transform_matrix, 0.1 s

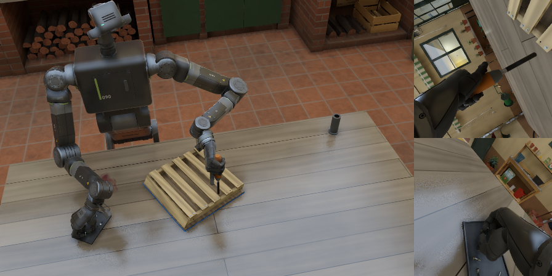R 483 -200 -2, 2 -5 -100, 37 -93 5, 2, tips 17 35 106, 18 60 108, 6 43 74, -10 40 66, -21 39 59. L 485 396 227, 58 76 -31, -78 62 8, 0, tips 66 -96 78, 22 -30 72, 6 -28 61, -11 -27 54, -28 -40 69. Base. Camera 1534 163 1415, -72 10 -68, 18 98 -4
right matrix: 0.929 0.369 0.021 0.483 0.370 -0.928 -0.051 -0.200 0.001 0.055 -0.998 -0.002; gripper: 0.002; thumb: 0.017 0.035 0.106; index: 0.018 0.060 0.108; middle: 0.006 0.043 0.074; ring: -0.010 0.040 0.066; little: -0.021 0.039 0.059
left matrix: -0.255 -0.776 0.576 0.485 -0.189 0.625 0.758 0.396 -0.948 0.084 -0.306 0.227; gripper: 0.000; thumb: 0.066 -0.096 0.078; index: 0.022 -0.030 0.072; middle: 0.006 -0.028 0.061; ring: -0.011 -0.027 0.054; little: -0.028 -0.040 0.069
base: 0.000 0.000 0.000

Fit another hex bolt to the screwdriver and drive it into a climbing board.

right matrix: 0.929 0.369 0.019 0.483 0.369 -0.928 -0.051 -0.201 -0.001 0.055 -0.999 -0.003; gripper: 0.001; thumb: 0.018 0.038 0.105; index: 0.019 0.057 0.107; middle: 0.006 0.043 0.072; ring: -0.010 0.040 0.064; little: -0.021 0.040 0.059
left matrix: -0.257 -0.776 0.576 0.485 -0.192 0.625 0.757 0.396 -0.947 0.084 -0.310 0.227; thumb: 0.064 -0.095 0.080; index: 0.022 -0.029 0.067; middle: 0.006 -0.031 0.059; ring: -0.011 -0.028 0.051; little: -0.028 -0.040 0.067
